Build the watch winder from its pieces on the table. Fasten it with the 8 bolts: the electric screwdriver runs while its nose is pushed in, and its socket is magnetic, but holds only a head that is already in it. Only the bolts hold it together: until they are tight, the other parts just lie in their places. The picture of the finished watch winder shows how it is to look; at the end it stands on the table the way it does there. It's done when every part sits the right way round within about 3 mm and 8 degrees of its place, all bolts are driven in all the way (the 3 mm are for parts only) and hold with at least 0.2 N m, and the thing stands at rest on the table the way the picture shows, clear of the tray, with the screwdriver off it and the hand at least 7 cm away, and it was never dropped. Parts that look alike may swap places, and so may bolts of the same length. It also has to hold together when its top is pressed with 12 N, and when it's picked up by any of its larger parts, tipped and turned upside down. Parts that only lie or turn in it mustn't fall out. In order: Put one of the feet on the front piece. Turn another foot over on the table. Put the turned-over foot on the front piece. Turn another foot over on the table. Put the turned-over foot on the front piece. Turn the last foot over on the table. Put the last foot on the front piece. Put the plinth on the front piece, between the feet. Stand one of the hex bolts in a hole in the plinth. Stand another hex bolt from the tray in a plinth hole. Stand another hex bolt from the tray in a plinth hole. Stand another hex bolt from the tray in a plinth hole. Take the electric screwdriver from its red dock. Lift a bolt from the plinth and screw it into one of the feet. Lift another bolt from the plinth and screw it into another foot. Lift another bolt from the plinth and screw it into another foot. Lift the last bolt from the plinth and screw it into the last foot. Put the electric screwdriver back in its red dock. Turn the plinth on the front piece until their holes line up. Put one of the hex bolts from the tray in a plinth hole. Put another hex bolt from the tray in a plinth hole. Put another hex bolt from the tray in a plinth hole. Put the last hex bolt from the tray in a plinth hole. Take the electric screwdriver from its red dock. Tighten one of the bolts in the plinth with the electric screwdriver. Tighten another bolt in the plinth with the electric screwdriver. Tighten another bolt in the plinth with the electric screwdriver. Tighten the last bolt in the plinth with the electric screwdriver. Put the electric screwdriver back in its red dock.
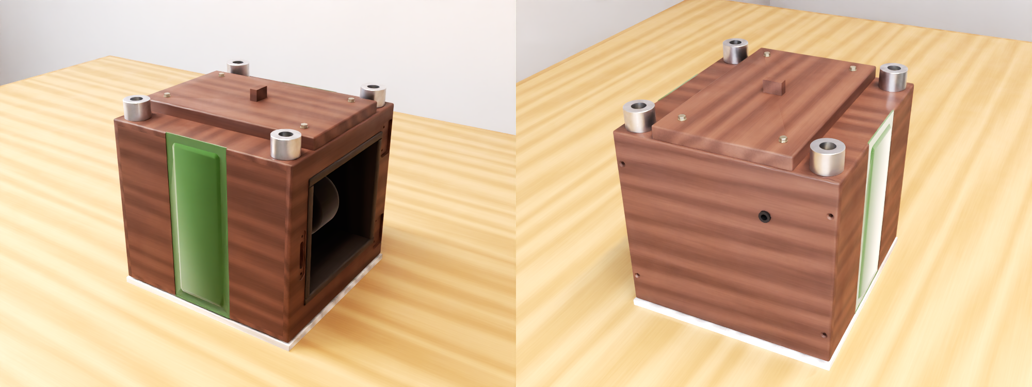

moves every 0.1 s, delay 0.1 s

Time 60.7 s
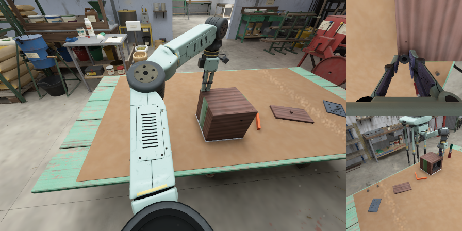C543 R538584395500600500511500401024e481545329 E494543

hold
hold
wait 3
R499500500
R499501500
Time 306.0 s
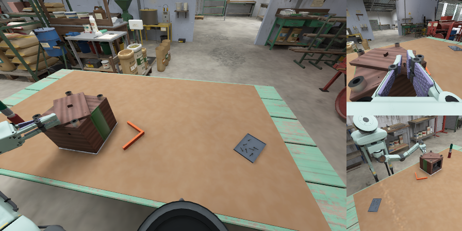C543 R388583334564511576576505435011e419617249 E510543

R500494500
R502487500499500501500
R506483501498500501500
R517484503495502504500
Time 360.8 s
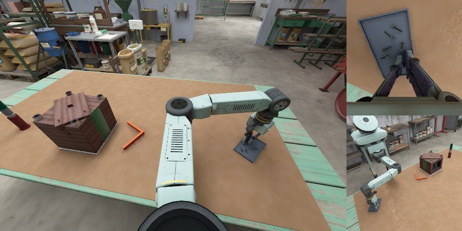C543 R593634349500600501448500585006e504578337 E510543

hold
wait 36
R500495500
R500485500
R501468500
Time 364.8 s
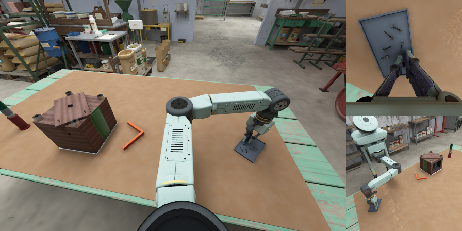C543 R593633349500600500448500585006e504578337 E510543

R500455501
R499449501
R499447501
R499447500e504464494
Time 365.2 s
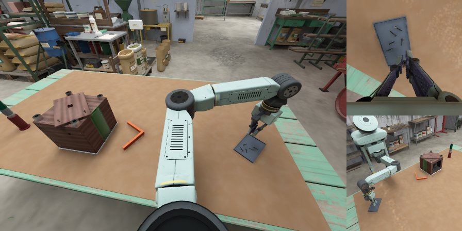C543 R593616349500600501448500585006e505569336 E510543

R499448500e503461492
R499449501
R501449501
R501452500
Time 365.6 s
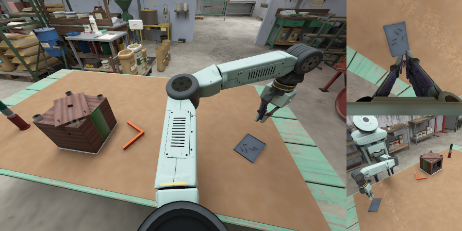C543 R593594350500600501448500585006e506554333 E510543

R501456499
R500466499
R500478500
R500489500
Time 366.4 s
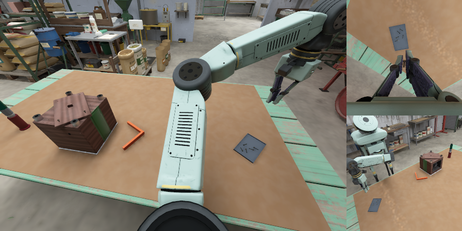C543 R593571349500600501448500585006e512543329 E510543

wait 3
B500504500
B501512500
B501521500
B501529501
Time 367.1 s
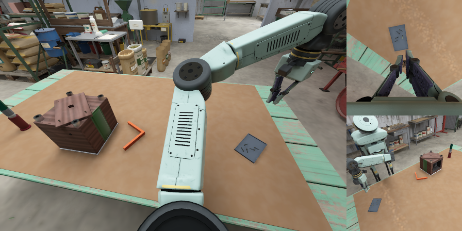C543 R593571349500600501448499585006e511543329 E510543

B501534501
B502537501
B502538500
B501537500
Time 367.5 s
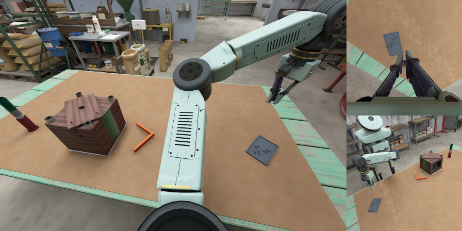C543 R593571349500600501448499585006e512543329 E510543

B501533501
B501527501
B501520500
B501512500
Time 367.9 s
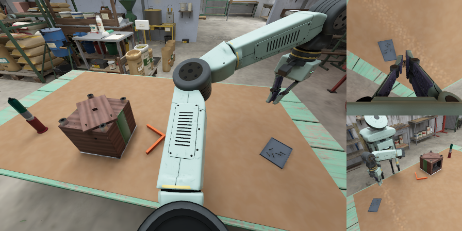C543 R593571349500600501448500585006e512543329 E510543

hold
hold
hold
hold
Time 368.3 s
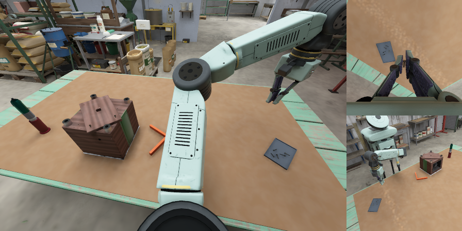C543 R593571349500600501448500585006e511543329 E510543

hold
hold
hold
hold
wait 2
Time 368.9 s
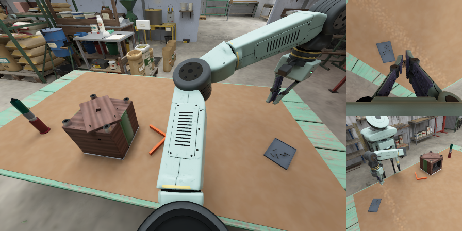C543 R593571349500600501448500585006e512543329 E510543

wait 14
R498500500500499500500
R494499500500496500500
R489498500499491500500
R483497501499487501500
R475496501499480501500
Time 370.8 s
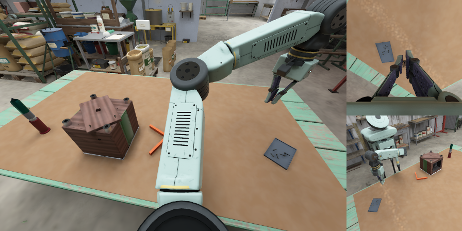C543 R591571349500600500442500582006e509543329 E510543

R465494501498471501500
R456493503498465502500
R452493503497463502500
R451492503496462501500
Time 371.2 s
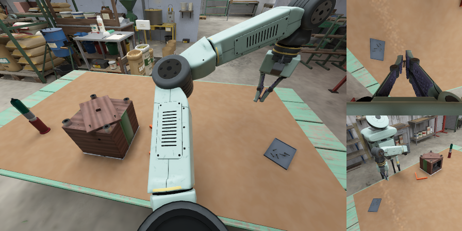C543 R576568350499600498415500553006e497541328 E510543

R451492502496461501500
R450492501495461501500
R450494501494462500500e456492482
R448495502493462499500
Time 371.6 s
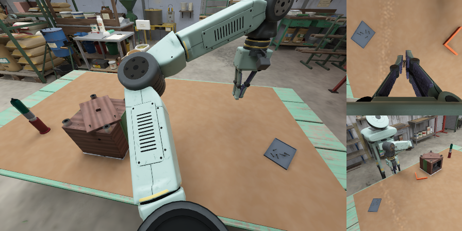C543 R555565351501600492400501499006e478538323 E510543

R447495502493463498500
R447495502493464497500
R446496503492464496500
R446497503492465494500e456504468
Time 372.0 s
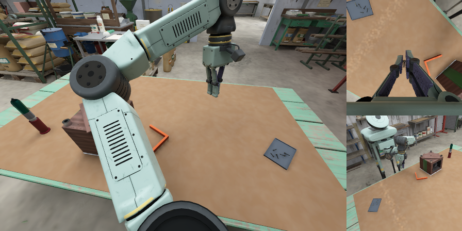C543 R533563352511598486416501446006e457537313 E510543

R448499502493468493500
R448499502493468491500
R449498503494469490500
R447499503495470489500e464513459
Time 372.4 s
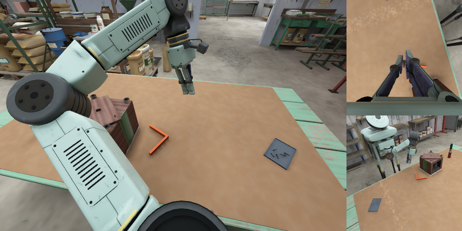C543 R510562353529594485453501412006e438540299 E510543

R446500504496471488500
R448501505497472487500
R447501505499473486500
R447501504501475486500e476521456
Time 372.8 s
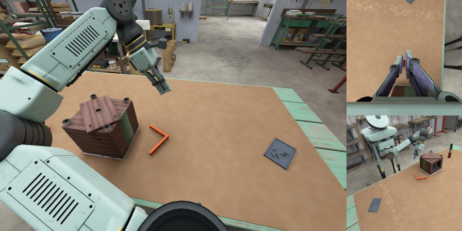C543 R485562355553585499500499400006e421550277 E510543

R448501504502476486500
R448502504503478486500
R447503505504480486500
R447503505505482486500
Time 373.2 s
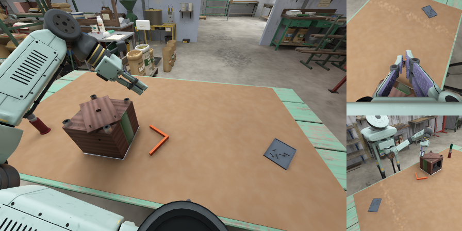C543 R465563356565573520530499405006e415558264 E510543

R446505505506484486500e492529473
R449506504507487487500
R449507503507489487500
R448508503508491486500
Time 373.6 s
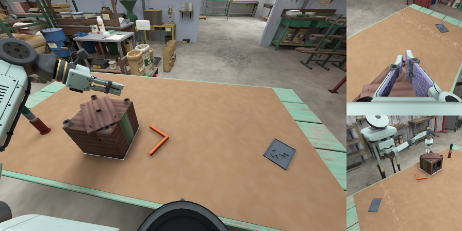C543 R439566358572554544553498415006e411575252 E510543

R449509503509493486500
R448510504510495486500
R448511504510496486500
R451513504509496487500
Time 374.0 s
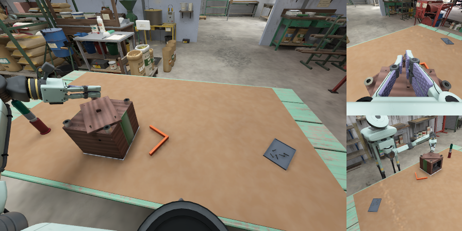C543 R419569359576534555560497420006e411585252 E510543

R454513504508496489500
R464513503506497491500
R479513502504498495500
R491512501502499498500
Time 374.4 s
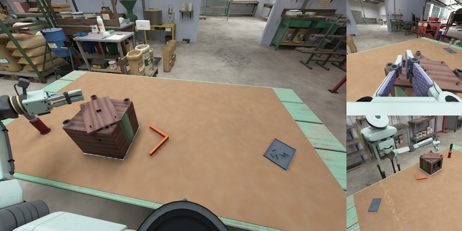C543 R400575361577514562563495423006e412591259 E510543

R497509501
R500505500
hold
R500501500
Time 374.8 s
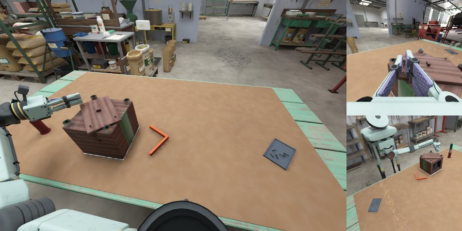C543 R398579361577511563564495423006e413594261 E510543

hold
R500500500
hold
hold
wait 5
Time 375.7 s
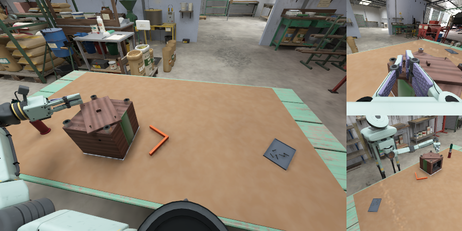C543 R398579361577512563564495423006e413594260 E510543

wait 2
R500501500
R500502500
R499504501
R499505501
R500505500
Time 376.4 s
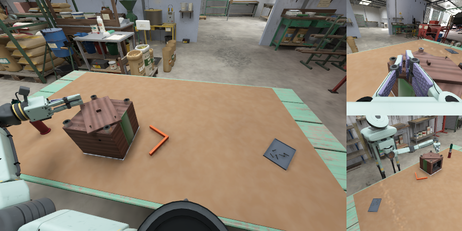C543 R397580361577512563564495423006e413594261 E510543

R500505500
R499504500
R499504500
R500503500
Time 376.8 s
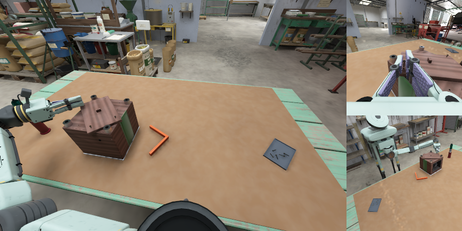C543 R397582361577512563564495423006e413595261 E510543

R500503500
R499502500
hold
R500500500
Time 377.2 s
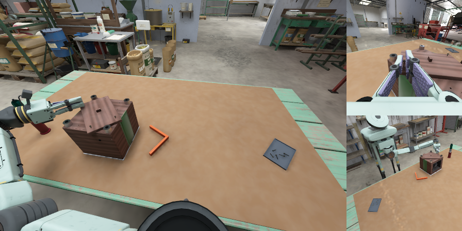C543 R397583361577511563564495423006e413595261 E510543

R501500501
hold
R501500500
R500501499
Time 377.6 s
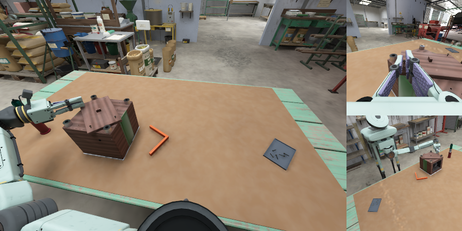C543 R397583361577512563564495423006e413595261 E510543

hold
hold
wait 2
R501500500
hold
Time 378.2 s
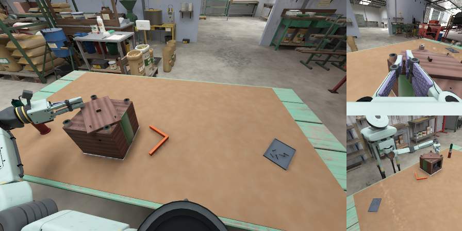C543 R397583361577512563564495423006e413596261 E510543

R500501500
hold
R499502500
R499503500
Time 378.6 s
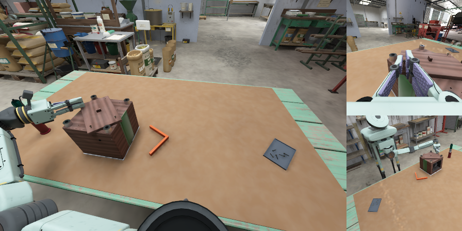C543 R397584361577512563564495423006e413596261 E510543

hold
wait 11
R500500500
R500500500500500500505
hold
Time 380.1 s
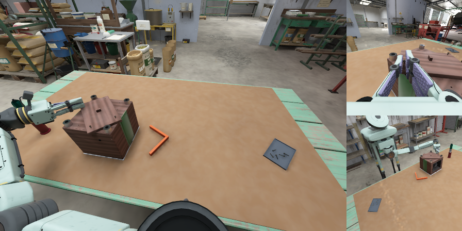C543 R397584361577511563564495423006e413596261 E510543

hold
hold
hold
hold
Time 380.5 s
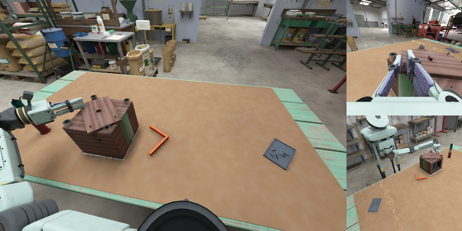C543 R397584361577511563564495423011e413596261 E510543

hold
hold
hold
hold
